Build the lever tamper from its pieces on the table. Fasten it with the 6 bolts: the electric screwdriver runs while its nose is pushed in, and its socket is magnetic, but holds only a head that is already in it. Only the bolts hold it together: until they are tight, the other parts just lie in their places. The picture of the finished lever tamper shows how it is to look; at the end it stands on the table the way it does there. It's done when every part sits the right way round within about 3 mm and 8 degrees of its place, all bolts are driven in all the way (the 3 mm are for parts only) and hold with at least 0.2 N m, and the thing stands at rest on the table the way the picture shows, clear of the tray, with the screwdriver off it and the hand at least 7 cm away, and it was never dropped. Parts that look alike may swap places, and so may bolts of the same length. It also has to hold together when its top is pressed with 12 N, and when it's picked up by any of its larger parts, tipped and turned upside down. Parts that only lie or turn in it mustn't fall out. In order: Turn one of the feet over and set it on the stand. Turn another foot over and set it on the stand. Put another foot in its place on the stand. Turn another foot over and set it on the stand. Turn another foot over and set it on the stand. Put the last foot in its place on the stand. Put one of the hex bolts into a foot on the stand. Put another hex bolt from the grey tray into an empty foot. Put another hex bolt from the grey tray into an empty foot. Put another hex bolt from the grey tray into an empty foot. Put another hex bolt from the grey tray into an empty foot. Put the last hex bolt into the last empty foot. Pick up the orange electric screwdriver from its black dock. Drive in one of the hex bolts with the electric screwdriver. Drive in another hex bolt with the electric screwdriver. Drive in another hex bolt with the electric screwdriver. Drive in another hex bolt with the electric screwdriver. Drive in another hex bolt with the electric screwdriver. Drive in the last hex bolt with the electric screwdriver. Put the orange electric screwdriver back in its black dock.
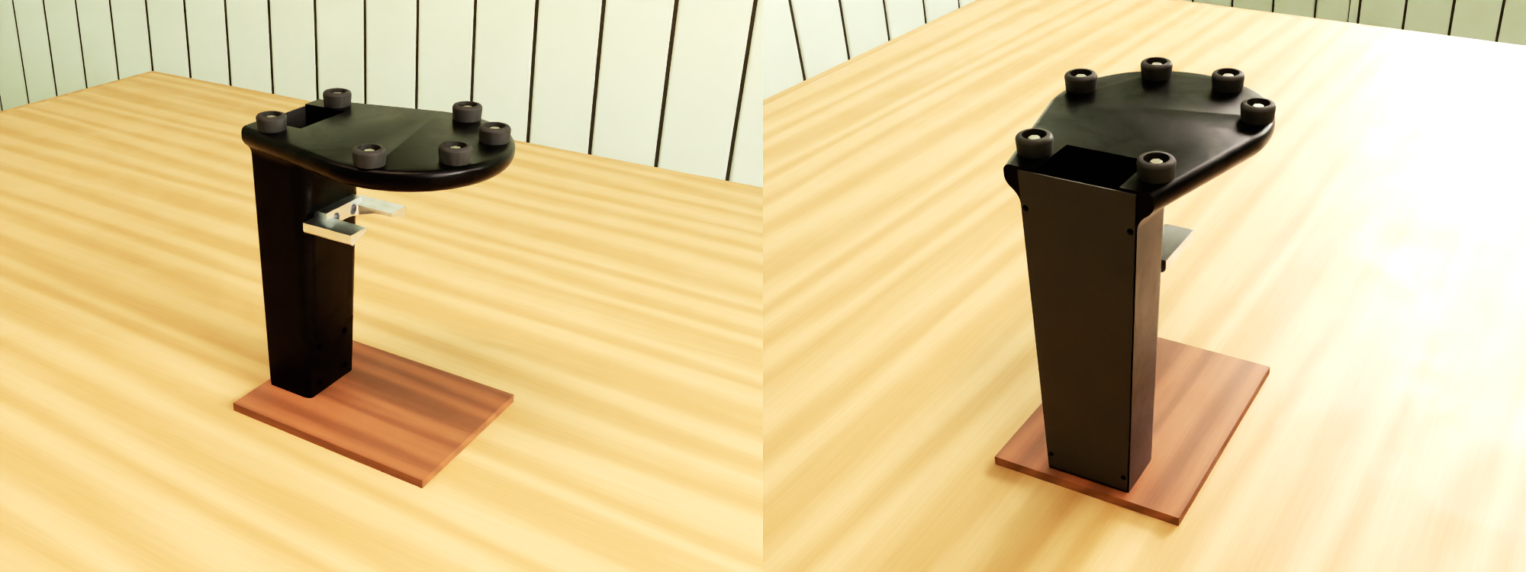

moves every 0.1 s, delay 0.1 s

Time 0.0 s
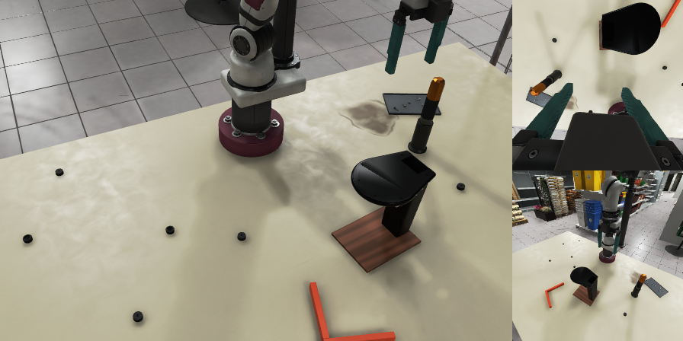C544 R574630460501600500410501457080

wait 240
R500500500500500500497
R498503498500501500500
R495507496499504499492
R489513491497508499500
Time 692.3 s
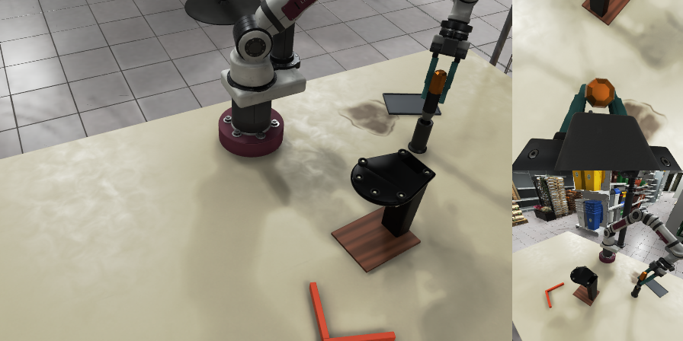C544 R608681502480586454409501541030

R500504500
R500503500
R500504500
R500504500
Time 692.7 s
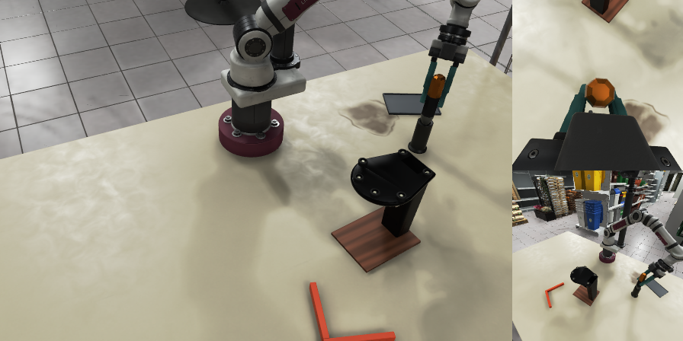C544 R608684502480586454409501541030

R500504500
R500503500
R500502500
R500501500
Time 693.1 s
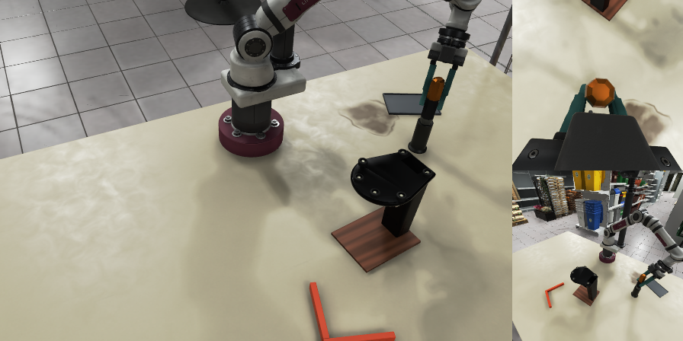C544 R608685502480586454409501541030

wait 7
R500502500500500500515
R500502500500500500506
hold
hold
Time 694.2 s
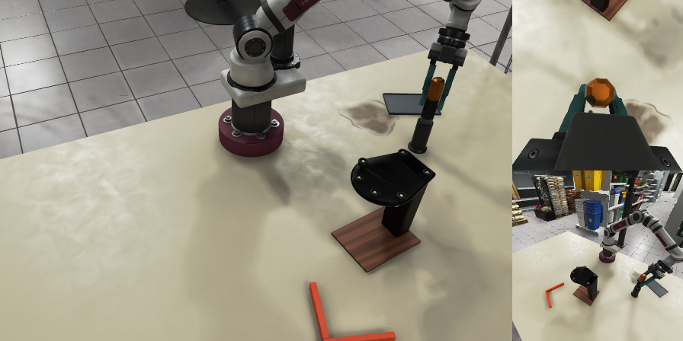C544 R608685502480586454409501541043

hold
R500499500
R500499500500500500514
hold
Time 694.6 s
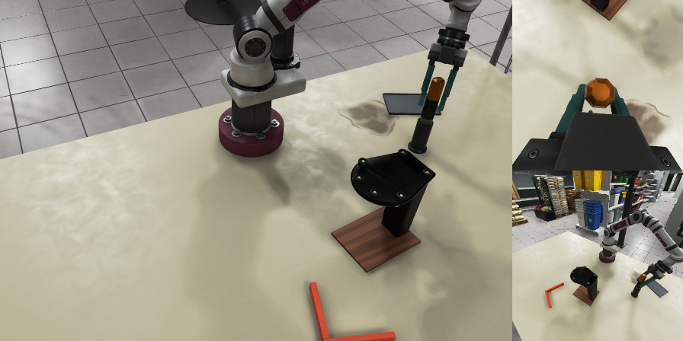C544 R608685502480586454409501541039

hold
hold
R501499502
R503496507
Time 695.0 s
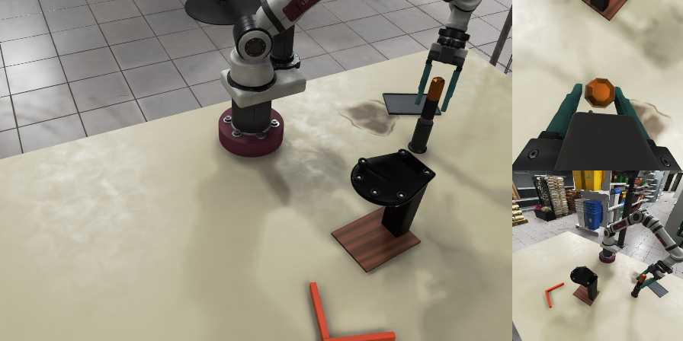C544 R608685502480586454409501541050

R506492514500500500503
R510488520
R512485524500500500505
R512485527
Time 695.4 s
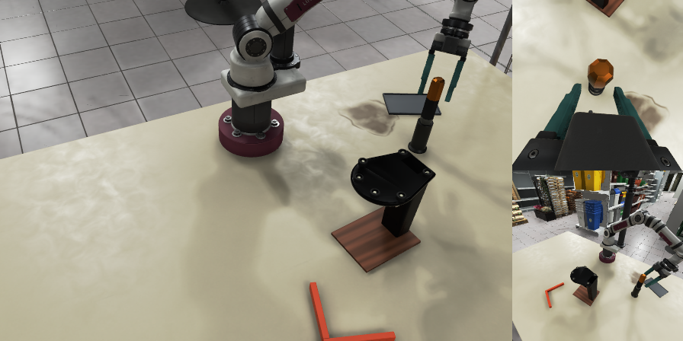C544 R612680511480586454409501541055

R511487525
R509490518
R505494511
hold
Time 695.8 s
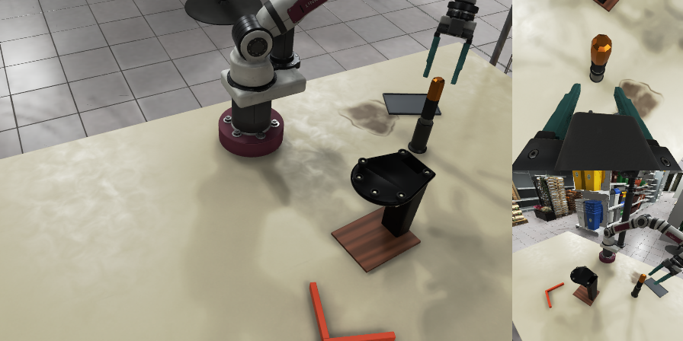C544 R615675519480586454409501541055

R501500501
hold
hold
hold
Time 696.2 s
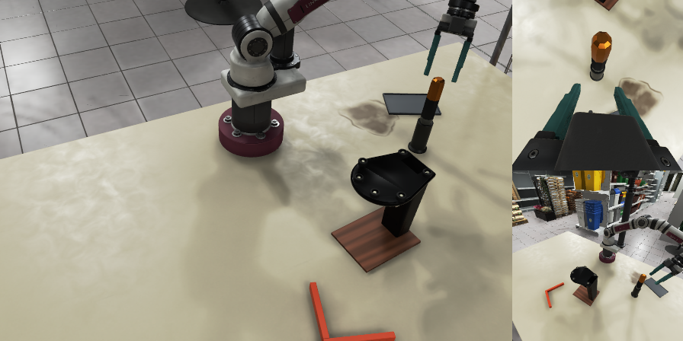C544 R615675519480586454409501541055

hold
hold
hold
hold
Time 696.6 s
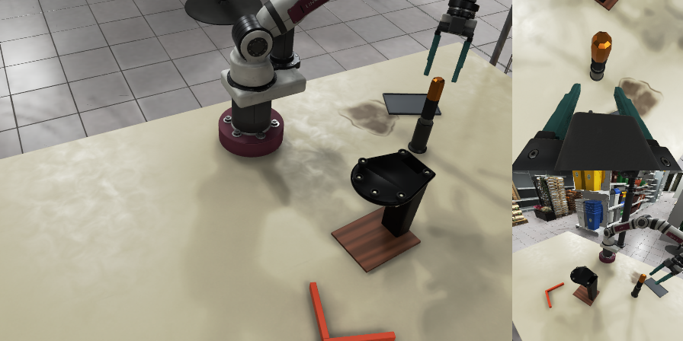C544 R615675519480586454409501541055

hold
hold
hold
hold
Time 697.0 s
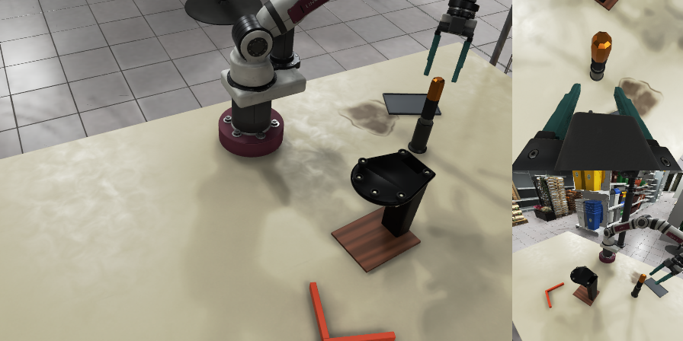C544 R615675519480586454409501541055

done
